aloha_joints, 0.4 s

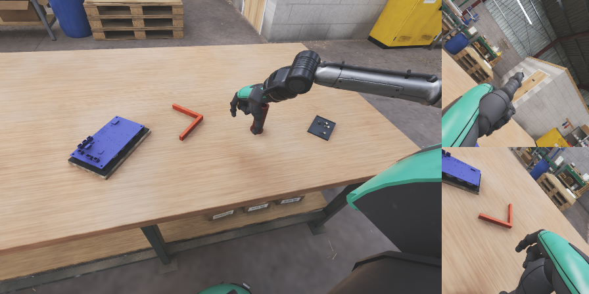R joints 62 90 -65 122 66 -48 32, 470 -332 132, 0 0 -100, 99 16 0, 49, tips 15 3 123, 15 91 125, 6 43 74, -10 41 66, -21 39 59. L joints 23 52 -11 103 140 -30 10, 559 193 329, 9 -99 11, -99 -11 -12, 0, tips 67 -95 80, 21 -44 79, 5 -40 76, -11 -38 74, -29 -46 76. Torso joints 230. Base. Head -29 42. Camera 133 -41 518, 55 -36 -75, -48 -87 7
[0.397, 0.904, -0.188, 1.802, 2.436, -0.516, 0.169, 0.00, 0.067, -0.095, 0.080, 0.021, -0.044, 0.079, 0.005, -0.040, 0.076, -0.011, -0.038, 0.074, -0.029, -0.046, 0.076, 1.086, 1.568, -1.130, 2.128, 1.144, -0.840, 0.553, 0.51, 0.015, 0.003, 0.123, 0.015, 0.091, 0.125, 0.006, 0.043, 0.074, -0.010, 0.041, 0.066, -0.021, 0.039, 0.059, 0.230, 0.000, 0.000, 0.000, -0.509, 0.732]

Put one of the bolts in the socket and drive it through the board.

[0.399, 0.910, -0.190, 1.805, 2.434, -0.514, 0.173, 0.00, 0.065, -0.095, 0.080, 0.022, -0.044, 0.076, 0.005, -0.040, 0.072, -0.011, -0.039, 0.070, -0.029, -0.046, 0.075, 1.066, 1.613, -1.142, 2.129, 1.115, -0.813, 0.614, 0.26, 0.016, 0.021, 0.107, 0.016, 0.073, 0.108, 0.006, 0.043, 0.074, -0.010, 0.041, 0.066, -0.022, 0.040, 0.058, 0.231, 0.000, 0.000, 0.000, -0.509, 0.732]
